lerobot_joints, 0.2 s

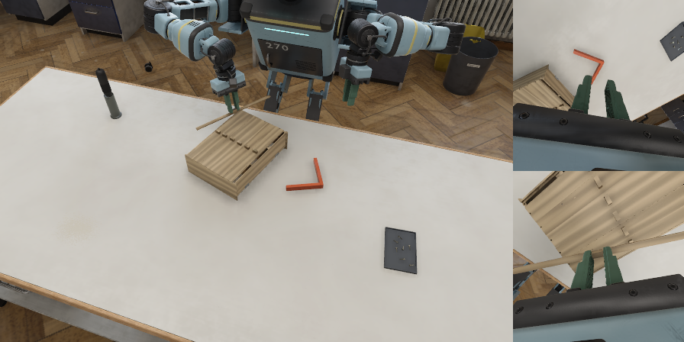R joints 135 37 -100 113 97 -73 23, 481 -102 187, 12 18 -98, 79 -61 -1, 17. L joints 150 63 -96 122 100 -93 5, 453 288 297, 26 0 -97, 78 59 21, 22. Torso joints 371. Base. Camera 1496 352 1107, -62 -23 -75, -32 95 -2
{"right_j1.pos": 135.0, "right_j2.pos": 36.8, "right_j3.pos": -99.8, "right_j4.pos": 113.1, "right_j5.pos": 96.8, "right_j6.pos": -72.8, "right_j7.pos": 23.3, "right_grip.pos": 15, "left_j1.pos": 149.7, "left_j2.pos": 62.9, "left_j3.pos": -95.6, "left_j4.pos": 121.5, "left_j5.pos": 100.1, "left_j6.pos": -93.1, "left_j7.pos": 4.7, "left_grip.pos": 20, "t1.pos": 371.1, "forward.pos": 0.0, "left.pos": 0.0, "turn_left.pos": 0.0}

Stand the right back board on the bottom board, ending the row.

{"right_j1.pos": 133.9, "right_j2.pos": 29.0, "right_j3.pos": -99.8, "right_j4.pos": 103.4, "right_j5.pos": 98.6, "right_j6.pos": -71.6, "right_j7.pos": 15.6, "right_grip.pos": 8, "left_j1.pos": 150.6, "left_j2.pos": 62.9, "left_j3.pos": -96.9, "left_j4.pos": 121.6, "left_j5.pos": 100.2, "left_j6.pos": -92.4, "left_j7.pos": 4.6, "left_grip.pos": 20, "t1.pos": 372.1, "forward.pos": 0.0, "left.pos": -0.2, "turn_left.pos": 0.0}
